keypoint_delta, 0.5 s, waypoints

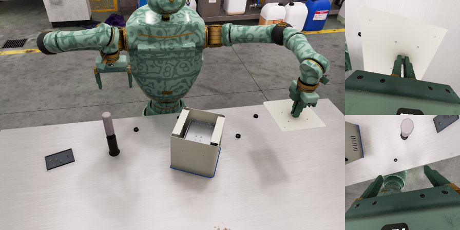R -230 618 886, 0 100 1, -100 0 -8, 110. L 482 684 789, 0 100 0, 17 0 -99, 8. Base. Camera 1667, 0 66 75, 100 0 0

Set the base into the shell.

R499501500501499500501499500 L431460480488500510512500493 B500499501
